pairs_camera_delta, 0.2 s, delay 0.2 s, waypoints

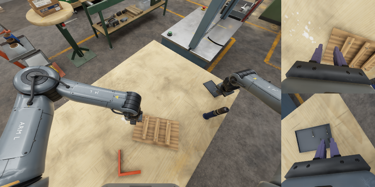R 627 -7 745, 39 25 89, 38 83 -40, 17. L -37 173 623, 1 44 90, 100 8 -5, 38. Base. Head 0 64. Camera 717, 0 -44 -90

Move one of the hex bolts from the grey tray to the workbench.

R: position x=-2 y=+7 z=+19 rotation rx=+0.0 ry=-0.1 rz=-0.1 | L: position x=+0 y=+0 z=+0 rotation rx=+0.1 ry=-0.2 rz=+0.2 | base forward=+0 left=+0 turn_left=+0.0 | head pan=+0.1 tilt=+0.0
